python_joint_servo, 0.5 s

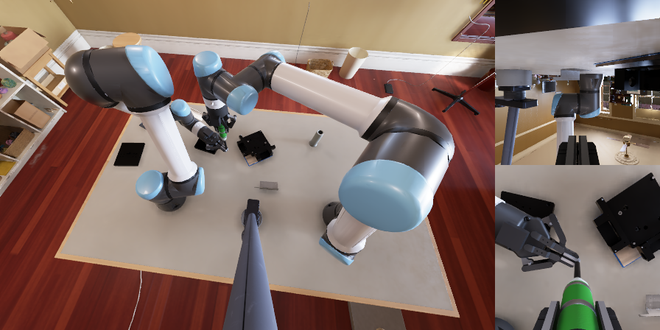R joints 54 19 78 98 91 55, 319 168 275, 1 0 -100, 0 -100 0, 31. L joints -16 21 129 71 47 8, 331 188 89, -49 -86 -14, 87 -50 0, 2. Camera -100 7 842, 42 5 -91, 12 -99 0
right.servo_j([0.949, 0.331, 1.369, 1.707, 1.581, 0.954])
right.gripper.move(0.031)
left.servo_j([-0.283, 0.369, 2.251, 1.238, 0.817, 0.133])
left.gripper.move(0.002)

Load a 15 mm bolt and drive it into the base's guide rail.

right.servo_j([0.949, 0.330, 1.363, 1.696, 1.582, 0.954])
right.gripper.move(0.000)
left.gripper.move(0.017)
